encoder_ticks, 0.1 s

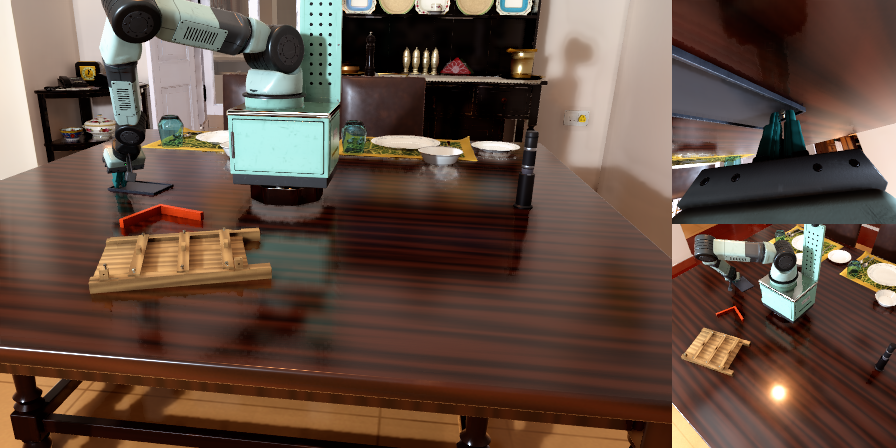R joints 36 73 -37 122 19 -13 68, 20 -469 23, -45 -46 -77, 71 -70 0, 8. Camera 1436 313 429, -94 -12 -33, -13 99 1
2456,2878,1622,3431,2265,1895,2827,8

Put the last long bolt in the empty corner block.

2456,2881,1624,3429,2266,1894,2828,9
